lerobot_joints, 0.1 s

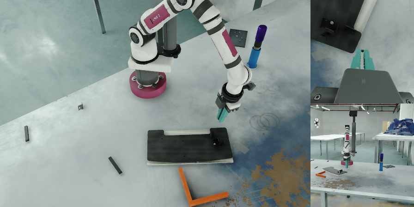R joints -61 39 101 -14 55 103, 187 334 66, -7 -11 -99, -84 -53 12, 6. Camera 812 264 857, -63 -18 -76, -21 98 -6
{"j1.pos": -60.6, "j2.pos": 39.1, "j3.pos": 101.3, "j4.pos": -14.2, "j5.pos": 54.7, "j6.pos": 103.1, "grip.pos": 8}

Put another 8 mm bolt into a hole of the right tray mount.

{"j1.pos": -57.9, "j2.pos": 39.9, "j3.pos": 100.6, "j4.pos": -20.7, "j5.pos": 51.7, "j6.pos": 110.5, "grip.pos": 0}
